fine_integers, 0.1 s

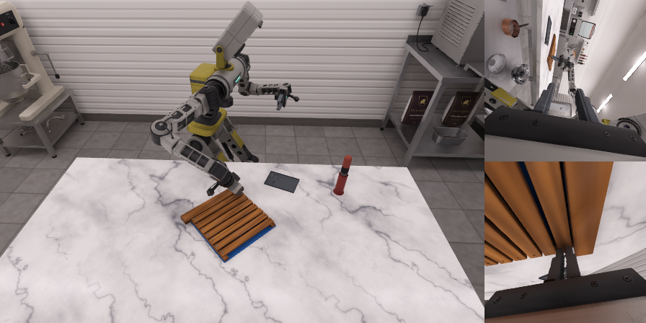R 277 -485 40, 24 41 -88, -87 50 0, 6. L 309 142 140, 0 -100 1, 0 1 100, 40. Base. Camera 585 -1324 987, -25 72 -65, 95 31 -1
27712,-48519,4047,-13429,23268,3414,613,30943,14186,14006,15620,-37,12,4030,0,0,0

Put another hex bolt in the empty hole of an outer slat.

27554,-48586,3946,-13426,23287,3426,26,30942,14185,13975,15618,-31,7,4030,0,-1,-5
